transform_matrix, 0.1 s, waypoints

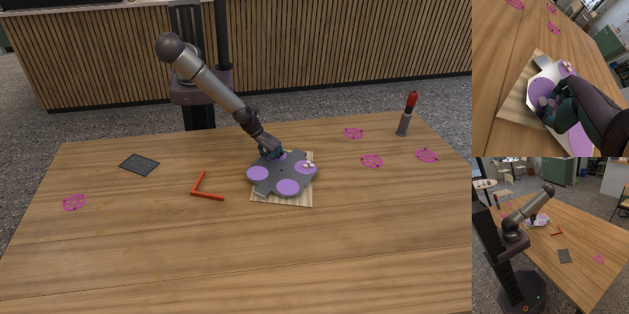R 416 298 22, 0 -1 -100, 40 92 -1, 7, tips 18 31 107, 18 62 107, 6 44 65, -10 42 58, -22 41 53. Base. Camera 1453 87 877, -78 5 -62, 10 99 -4
matrix: -0.915 0.403 -0.004 0.416 0.403 0.915 -0.006 0.298 0.002 -0.008 -1.000 0.022; gripper: 0.007; thumb: 0.018 0.031 0.107; index: 0.018 0.062 0.107; middle: 0.006 0.044 0.065; ring: -0.010 0.042 0.058; little: -0.022 0.041 0.053
base: 0.000 0.000 0.000

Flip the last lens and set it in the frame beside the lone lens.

matrix: -0.915 0.403 -0.004 0.416 0.403 0.915 -0.006 0.298 0.001 -0.007 -1.000 0.022; gripper: 0.011; thumb: 0.018 0.028 0.107; index: 0.018 0.065 0.107; middle: 0.006 0.043 0.066; ring: -0.010 0.041 0.059; little: -0.021 0.041 0.054
base: 0.000 -0.001 0.000
